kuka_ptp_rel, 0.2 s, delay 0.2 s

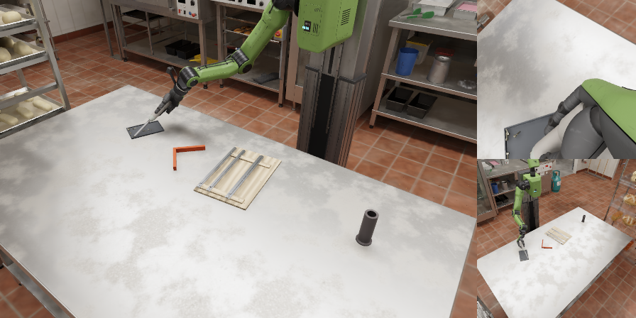R joints 14 28 80 -70 154, 576 -457 72, 84 -8 -54, -46 -64 -62, 21, tips 16 17 124, 24 53 125, 8 54 126, -10 43 56. Torso joints 732. Base. Camera 1325 784 845, -57 -57 -59, -70 71 0

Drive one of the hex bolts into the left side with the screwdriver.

PTP_REL {A1 -0.72, A2 0.26, A3 1.08, A4 -0.34, A5 0.37}
GRIP(5.3)
